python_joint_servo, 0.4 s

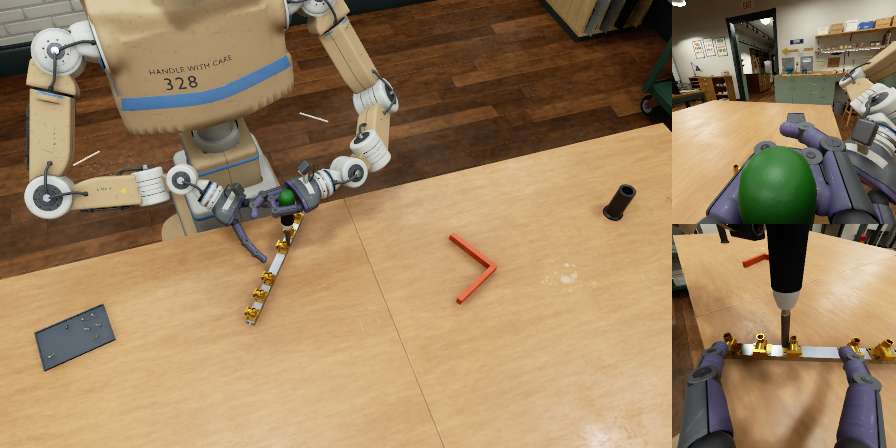R joints 46 28 -88 115 6 -45 142, 398 27 51, 59 66 -47, 75 -67 0, 126, tips 0 -74 146, 0 74 147. L joints 34 23 -36 92 -44 17 127, 434 -15 179, 18 -98 3, -98 -18 0, 0, tips 0 3 140, 0 19 69. Torso joints 427. Base. Camera 1150 -151 1131, -54 24 -81, 40 92 1
right.servo_j([0.804, 0.495, -1.545, 2.004, 0.113, -0.781, 2.478])
right.gripper.move(0.126)
right.move_thumb(0.000, -0.074, 0.146)
right.move_index(0.000, 0.074, 0.147)
left.servo_j([0.601, 0.403, -0.626, 1.604, -0.760, 0.305, 2.212])
left.gripper.move(0.000)
left.move_thumb(0.000, 0.003, 0.140)
left.move_index(0.000, 0.019, 0.069)
torso.move(0.427)
base.move(0.000, 0.000, 0.000)

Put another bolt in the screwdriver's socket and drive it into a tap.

right.servo_j([0.804, 0.495, -1.544, 2.005, 0.112, -0.782, 2.479])
right.move_thumb(0.000, -0.075, 0.146)
left.servo_j([0.596, 0.399, -0.630, 1.587, -0.756, 0.321, 2.197])
left.move_thumb(0.000, -0.003, 0.138)
left.move_index(-0.002, -0.010, 0.019)
